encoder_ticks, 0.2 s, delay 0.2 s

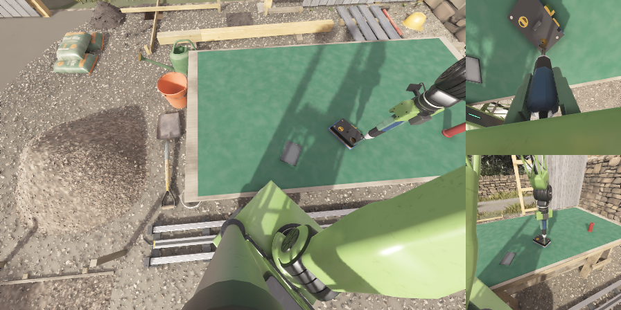R joints -6 23 130 2 26 132, 623 57 186, 1 2 -100, 79 -61 0, 32. Torso joints 578. Base. Camera -21 235 713, 25 26 -93, 72 -69 0
1985,2309,3526,2069,2349,3548,32,578,0,0,2048

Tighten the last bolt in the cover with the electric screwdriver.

1985,2312,3529,2070,2342,3554,0,578,0,0,2048
